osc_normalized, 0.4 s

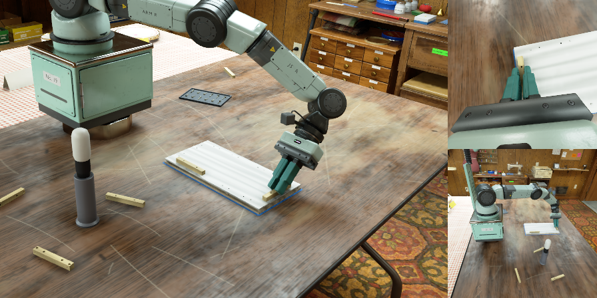R 593 48 36, -4 -71 -71, -100 5 0, 10. Camera 1155 -823 655, -57 68 -46, 75 66 5

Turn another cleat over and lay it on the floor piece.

[-0.002, -0.003, -0.026, 0.000, 0.000, 0.000, 0.99]
